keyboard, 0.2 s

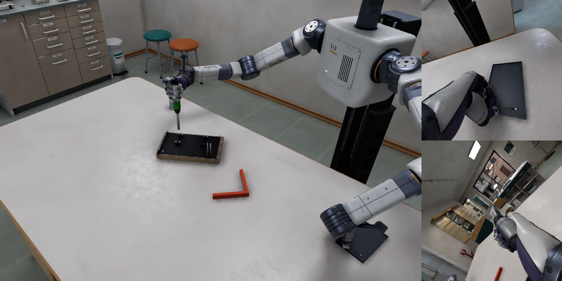R -110 578 1109, 46 -6 -89, -89 -4 -46, 0, tips 54 100 78, 22 34 62, 5 29 63, -11 30 68, -28 41 74. L 430 855 635, 23 97 -9, -36 0 -93, 1, tips 17 -35 106, 19 -59 108, 6 -43 74, -10 -40 66, -21 -39 59. Base. Camera 856, 0 59 81, 100 0 0

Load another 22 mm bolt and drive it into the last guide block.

L> x1
